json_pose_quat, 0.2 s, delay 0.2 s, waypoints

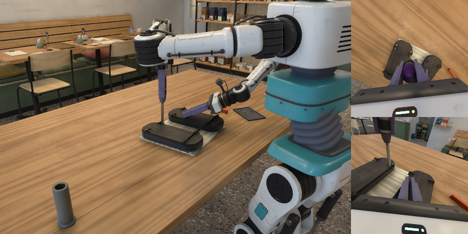R 486 181 59, 63 64 -43, 71 -70 0, 7. L 479 307 181, 1 1 -100, 85 -53 0, 32. Base. Camera -483 880 565, 76 -51 -40, -55 -83 0
{"right": {"position": [0.486, 0.181, 0.059], "rotation": [0.204, -0.781, -0.326, -0.491], "gripper": 0.007}, "left": {"position": [0.479, 0.307, 0.181], "rotation": [0.002, -0.876, -0.483, -0.005], "gripper": 0.032}, "base": [0.000, 0.000, 0.000]}

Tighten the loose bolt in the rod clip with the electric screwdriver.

{"right": {"position": [0.487, 0.180, 0.054], "rotation": [0.200, -0.785, -0.324, -0.488], "gripper": 0.009}, "left": {"position": [0.479, 0.307, 0.177], "rotation": [0.003, -0.878, -0.479, -0.004], "gripper": 0.000}}
